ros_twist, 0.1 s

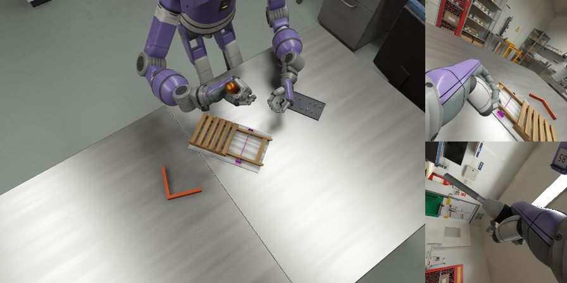R 533 -236 367, 97 25 9, -25 83 50, 0, tips 35 62 104, 20 36 70, 6 35 69, -9 32 64. L 469 -75 107, -2 -92 -40, -100 4 -4, 0, tips 18 -41 106, 19 -53 107, 6 -45 63, -10 -43 56. Base. Camera 899 -590 1100, -39 22 -89, 55 84 -3

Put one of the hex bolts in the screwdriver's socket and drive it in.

right_twist: {linear: {x: -0.002, y: 0.022, z: -0.019}, angular: {x: 0.00, y: 0.00, z: 0.00}}
right_gripper: {position: 0.000}
right_thumb: {thumb_x: 0.000, thumb_y: 0.000, thumb_z: 0.000}
right_index: {index_x: 0.000, index_y: 0.000, index_z: 0.000}
right_middle: {middle_x: 0.000, middle_y: 0.000, middle_z: 0.000}
right_ring: {ring_x: 0.000, ring_y: 0.000, ring_z: 0.000}
left_twist: {linear: {x: 0.000, y: 0.000, z: 0.000}, angular: {x: 0.00, y: 0.00, z: 0.00}}
left_gripper: {position: 0.000}
left_thumb: {thumb_x: 0.000, thumb_y: 0.000, thumb_z: 0.000}
left_index: {index_x: 0.000, index_y: 0.000, index_z: 0.000}
left_middle: {middle_x: 0.000, middle_y: 0.000, middle_z: 0.000}
left_ring: {ring_x: 0.000, ring_y: 0.000, ring_z: 0.000}
cmd_vel: {linear: {x: 0.000, y: 0.000}, angular: {z: 0.00}}
